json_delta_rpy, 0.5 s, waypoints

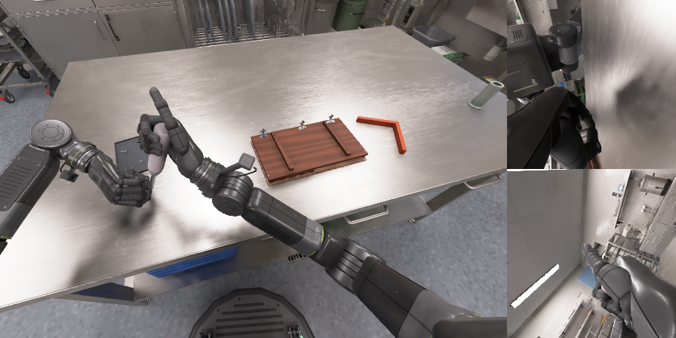R 414 190 251, -24 83 50, 96 15 22, 0, tips 67 94 80, 22 36 70, 5 32 64, -11 29 60, -27 39 71. L 433 227 30, 21 -79 -58, 97 26 0, 0, tips 18 -38 106, 19 -51 108, 7 -44 67, -10 -41 60, -21 -40 54. Base. Camera 156 -3 491, 58 -5 -81, -6 -100 1

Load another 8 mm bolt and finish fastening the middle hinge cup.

{"right": {"position": {"x": 9.3, "y": 6.8, "z": 2.5}, "rotation": {"roll": -2.2, "pitch": 2.4, "yaw": 0.8}, "thumb": {"thumb_x": -1.9, "thumb_y": 1.8, "thumb_z": -0.3}, "index": {"index_x": 0.0, "index_y": 1.0, "index_z": -6.0}, "middle": {"middle_x": -0.1, "middle_y": 4.2, "middle_z": -6.6}, "ring": {"ring_x": -0.5, "ring_y": 3.5, "ring_z": -5.0}, "little": {"little_x": -0.4, "little_y": 1.7, "little_z": -2.1}}, "left": {"position": {"x": 0.1, "y": 0.3, "z": 0.0}, "rotation": {"roll": 0.1, "pitch": 0.5, "yaw": 0.0}, "thumb": {"thumb_x": -0.2, "thumb_y": -2.2, "thumb_z": -0.8}, "index": {"index_x": 0.9, "index_y": 2.7, "index_z": -2.0}, "middle": {"middle_x": 0.0, "middle_y": 0.5, "middle_z": 0.5}, "ring": {"ring_x": -0.1, "ring_y": -0.2, "ring_z": -0.3}, "little": {"little_x": 0.0, "little_y": -0.1, "little_z": 0.5}}, "base": {"forward": 0.0, "left": 0.4, "turn_left": 0.0}}
